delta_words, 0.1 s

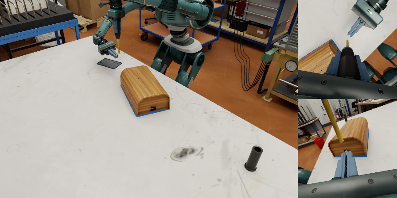R -195 694 1366, 65 20 -74, -76 8 -64, 2. L -172 518 1345, 0 100 0, 41 0 91, 31. Base. Camera 1586, 1 60 80, 100 -1 0

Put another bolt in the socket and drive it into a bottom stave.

R right 5 up 6 near 8 tipnear 4 ccw 1 tipleft 2 open 1 L up 1 tipaway 0 close 31 B500500500
